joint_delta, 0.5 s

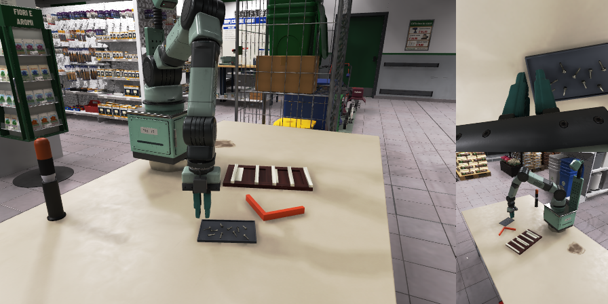R joints 31 58 -17 101 35 27 -5, 350 -366 45, 0 1 -100, 92 39 0, 14. Camera 700 -980 450, -39 86 -32, 91 41 0

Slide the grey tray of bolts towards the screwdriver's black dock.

R521533520491511470487500
